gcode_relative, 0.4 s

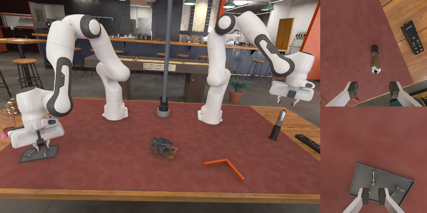R 503 -608 55, 10 7 -99, 59 -81 0, 17. L 273 708 257, -1 0 -100, 50 87 0, 55. Camera 1167 -93 597, -91 5 -41, 3 100 6

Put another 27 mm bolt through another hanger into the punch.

T1 G91 G1 X-8.3 Y-5.2 Z-13.4
T2 G91 G1 X-0.2 Y0.2 Z0.0
